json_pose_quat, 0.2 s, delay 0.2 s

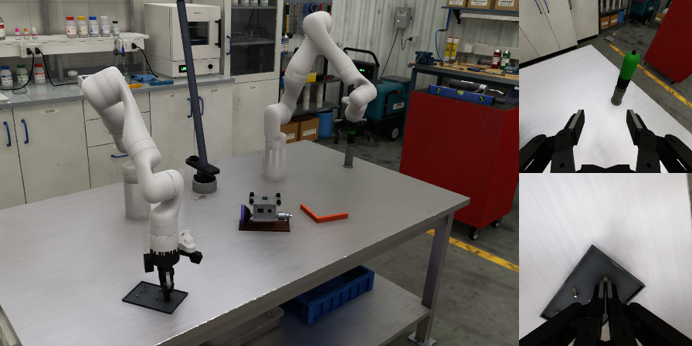R 578 -509 28, 0 0 -100, 93 -37 0, 2. L 233 591 231, -60 49 -63, 61 79 5, 60. Camera 1560 -1043 804, -71 61 -36, 64 77 4
{"right": {"position": [0.578, -0.509, 0.028], "rotation": [0.002, -0.827, -0.562, 0.001], "gripper": 0.002}, "left": {"position": [0.233, 0.591, 0.231], "rotation": [0.398, -0.279, -0.860, -0.159], "gripper": 0.060}}

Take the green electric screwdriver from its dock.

{"right": {"position": [0.578, -0.509, 0.027], "rotation": [0.003, -0.827, -0.562, 0.001], "gripper": 0.000}, "left": {"position": [0.204, 0.669, 0.215], "rotation": [0.429, -0.331, -0.823, -0.174]}}
